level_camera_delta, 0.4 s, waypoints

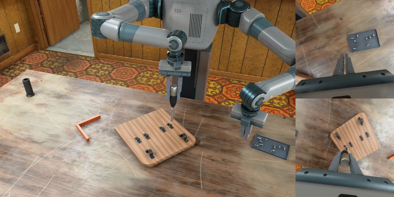R 104 655 960, 0 100 0, -99 0 15, 32. L 414 791 854, 16 96 23, 82 0 -57, 7. Base. Camera 857, -1 57 82, 100 1 0

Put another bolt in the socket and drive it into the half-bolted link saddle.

R500499500500500500490 L528510498484568519501 B500500500
